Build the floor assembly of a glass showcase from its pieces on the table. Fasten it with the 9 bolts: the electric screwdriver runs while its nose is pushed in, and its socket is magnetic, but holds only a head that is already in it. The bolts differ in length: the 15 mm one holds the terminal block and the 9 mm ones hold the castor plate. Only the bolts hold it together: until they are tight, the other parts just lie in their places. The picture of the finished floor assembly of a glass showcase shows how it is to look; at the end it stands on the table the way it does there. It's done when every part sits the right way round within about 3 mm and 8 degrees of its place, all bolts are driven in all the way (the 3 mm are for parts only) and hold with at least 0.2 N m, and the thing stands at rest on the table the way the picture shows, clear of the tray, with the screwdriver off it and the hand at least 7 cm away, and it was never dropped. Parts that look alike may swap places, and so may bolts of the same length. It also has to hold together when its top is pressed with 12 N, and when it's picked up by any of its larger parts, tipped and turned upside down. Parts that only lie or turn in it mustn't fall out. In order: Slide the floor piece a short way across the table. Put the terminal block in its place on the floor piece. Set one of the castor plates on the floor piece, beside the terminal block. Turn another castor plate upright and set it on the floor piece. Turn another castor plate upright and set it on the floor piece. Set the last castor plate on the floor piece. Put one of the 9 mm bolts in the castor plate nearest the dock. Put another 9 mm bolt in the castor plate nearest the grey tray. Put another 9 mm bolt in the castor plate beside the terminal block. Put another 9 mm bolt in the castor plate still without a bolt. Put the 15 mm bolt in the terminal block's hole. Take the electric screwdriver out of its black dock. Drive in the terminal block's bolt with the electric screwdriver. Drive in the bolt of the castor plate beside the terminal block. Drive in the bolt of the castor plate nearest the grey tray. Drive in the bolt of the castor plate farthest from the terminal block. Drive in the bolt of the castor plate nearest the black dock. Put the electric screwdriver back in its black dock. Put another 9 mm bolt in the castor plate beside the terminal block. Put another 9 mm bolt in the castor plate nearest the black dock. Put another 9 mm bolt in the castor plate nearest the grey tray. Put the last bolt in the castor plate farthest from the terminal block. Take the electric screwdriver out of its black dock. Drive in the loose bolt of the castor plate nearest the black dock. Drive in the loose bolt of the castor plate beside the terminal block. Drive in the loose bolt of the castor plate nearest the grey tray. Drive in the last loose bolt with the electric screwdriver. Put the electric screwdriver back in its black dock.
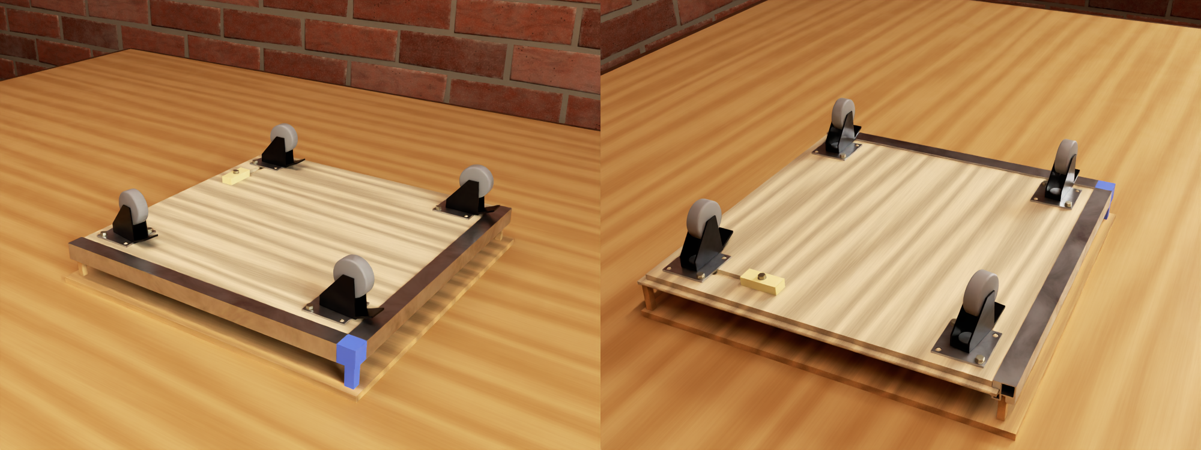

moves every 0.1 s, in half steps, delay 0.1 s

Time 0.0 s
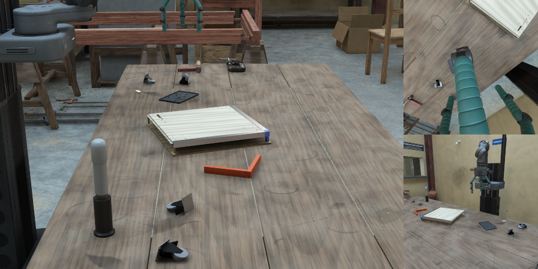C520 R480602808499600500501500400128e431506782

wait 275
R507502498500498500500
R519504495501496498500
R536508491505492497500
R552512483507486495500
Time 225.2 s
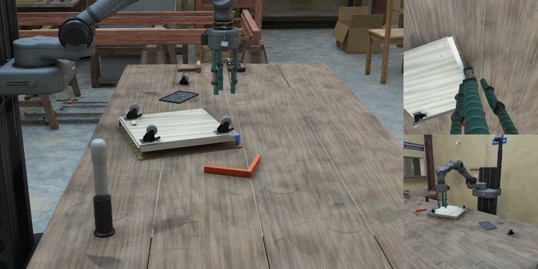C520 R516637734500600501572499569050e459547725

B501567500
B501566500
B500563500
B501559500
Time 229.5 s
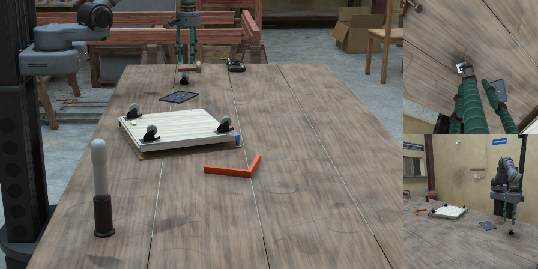C520 R483643875499600500599501488057e443545841

R498528506
R499518502
R501508498
hold
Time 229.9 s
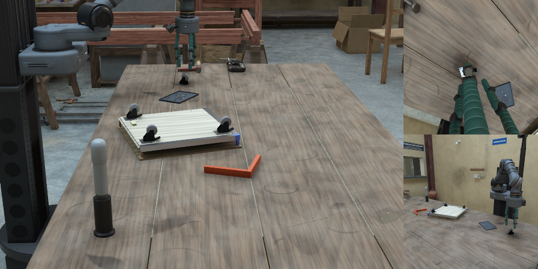C520 R481650878499600500599501486057e444548843

R500500500
hold
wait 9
R500502500
R499506502
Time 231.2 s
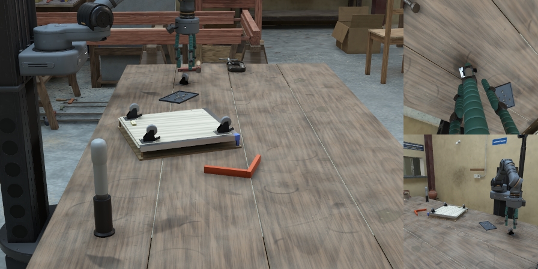C520 R481650878499600500599501486057e444548843

R499510502
R500516503
R500522503
R499530502
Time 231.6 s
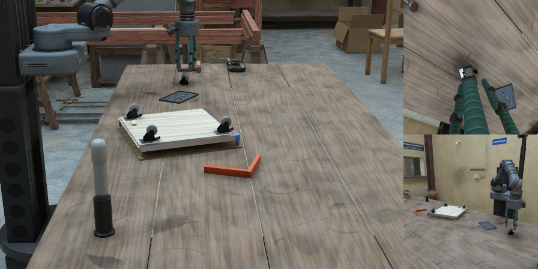C520 R481653878499600500599501486057e444549844

R499532502500498500500
R502530501
R502524501
R500516500
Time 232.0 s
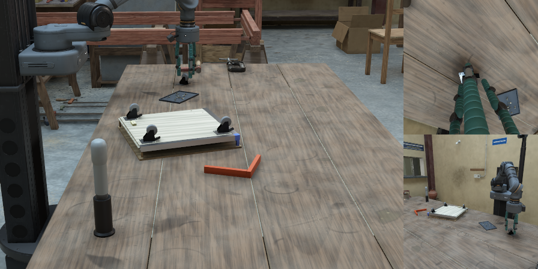C520 R481660879498600500599502486057e446553846

R500510500
hold
hold
R500500500501500498473
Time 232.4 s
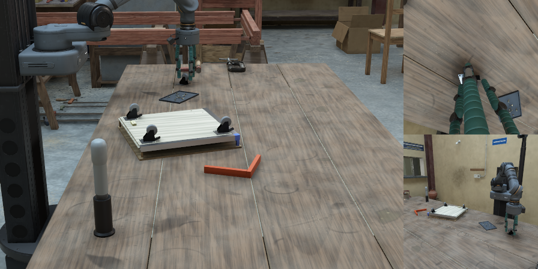C520 R481662879499600500599501486057e446554846

hold
R500500500500500500500
hold
hold
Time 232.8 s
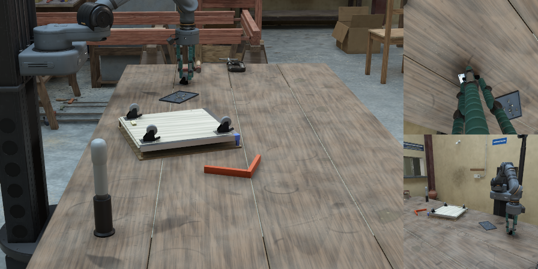C520 R481662879499600500599501486039e446554846

hold
hold
hold
R500498500
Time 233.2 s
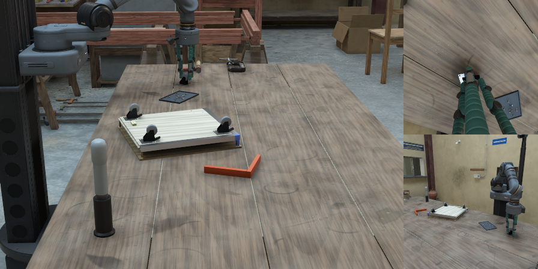C520 R481662879499600500599501486037e446554846

R500494500
R500486500
R500470500
R500452500
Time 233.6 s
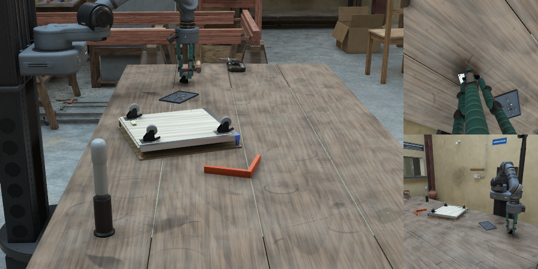C520 R481659879499600500599501486037e446553846

R498432499
R498420499
R498420499
R498430496
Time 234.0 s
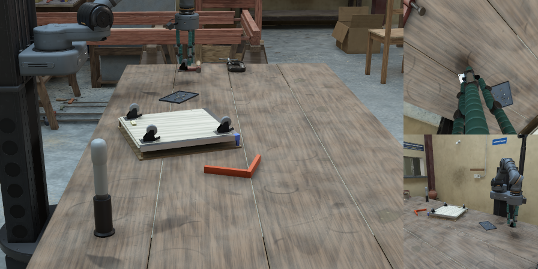C520 R481644879499600501599501487037e442546843

R498450499
R500472500
R502488501
hold
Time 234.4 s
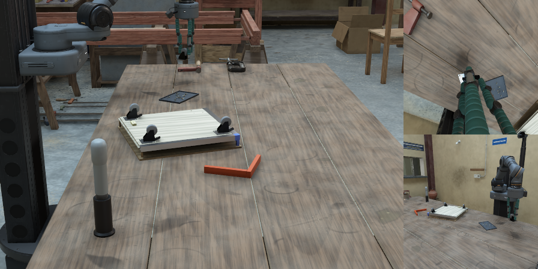C520 R481634879499600500599501487037e440541841

hold
hold
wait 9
B500496500
B500486500
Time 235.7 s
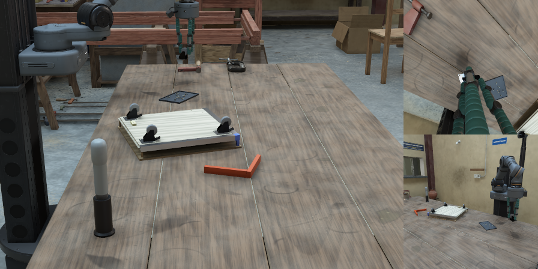C520 R481634879499600500599501487037e440541841

B500472500
B500459500
B500449500
B499443501
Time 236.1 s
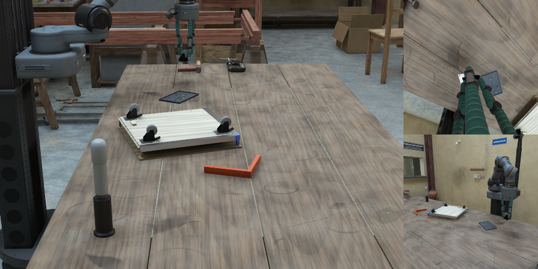C520 R482634865499600500599501487037e440542830

R498500499 B499442501
B500446500
B500454500
B499465500
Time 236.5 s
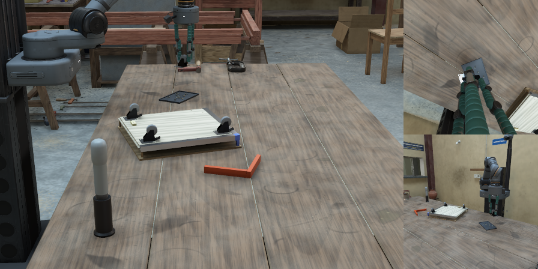C520 R482634840499600501599501487037e441541805

B499478500
hold
hold
hold
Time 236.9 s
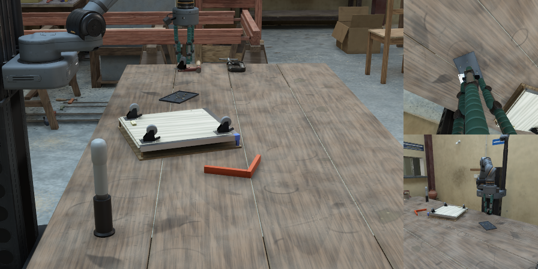C520 R482634831499600501599501487037e441541794

hold
hold
hold
hold
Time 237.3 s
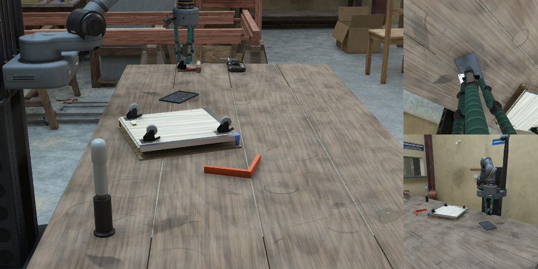C520 R482634832499600500599501487037e441541795

hold
hold
hold
hold
R501500493500498500500
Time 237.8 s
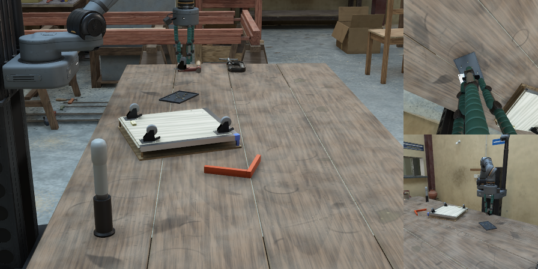C520 R482634832499600500599501487037e441541795

R504500483500494500500
R505500465500488500500
R508498449500484500500
R510498434500478500500
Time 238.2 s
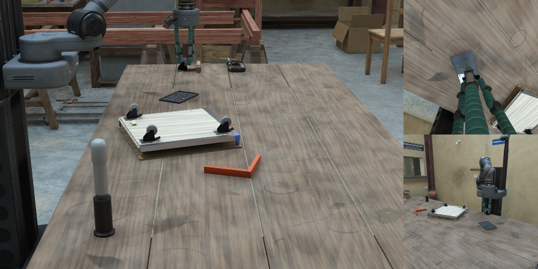C520 R483634828499600500600501492037e441540792

R512498419500470503500
R513498408499468502500
R517496403500468500500
R513496402499466502500
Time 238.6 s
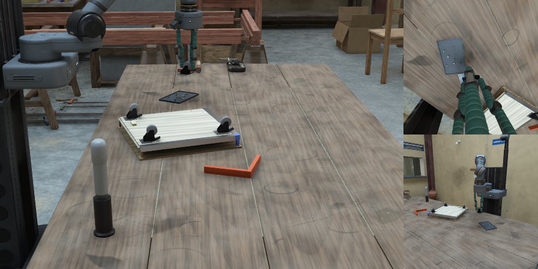C520 R486634808499600501599501516037e441536780

R511496401499466502500
R514496400499466502500
R517496400499466502500
R518498401498466499500
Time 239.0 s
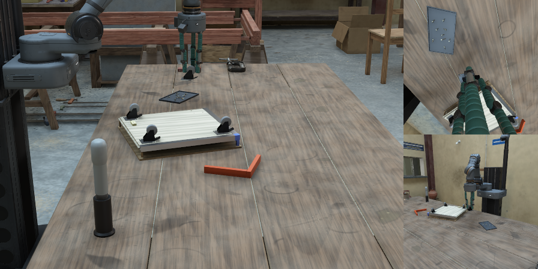C520 R489633786499600501591501541037e442533765

R517500403498466499500
R517502406500466500500
R516506410500468500500
R515514422498472499500
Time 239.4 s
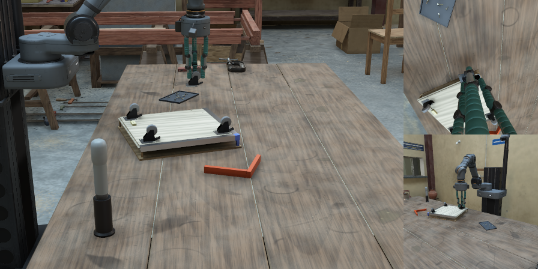C520 R493633765499600501577500563037e443532752

R511522436497478500500
R507530454499484502500
R506538471500490500500
R501542486
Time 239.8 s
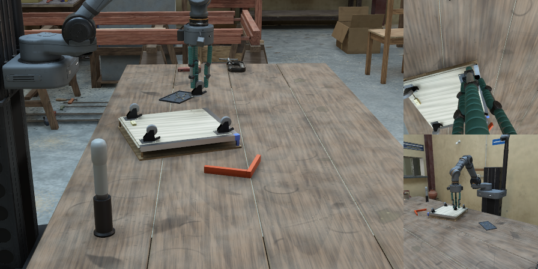C520 R495638753498600501567501574037e446535744

R501540496498498499500
R500530500
R502518501
R500508500
